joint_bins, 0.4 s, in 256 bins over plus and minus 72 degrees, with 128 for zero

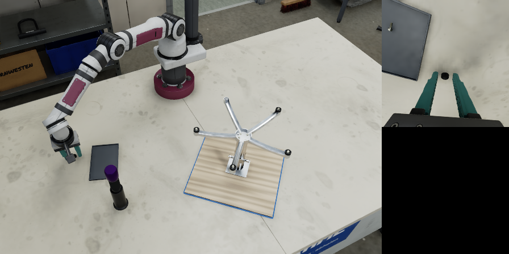R joints 61 68 52 -37 81 106, 197 -475 20, -26 2 -97, -8 -100 0, 33. Camera 1041 -421 1014, -59 28 -75, 43 90 0

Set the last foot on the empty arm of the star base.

148 108 169 196 78 91 104
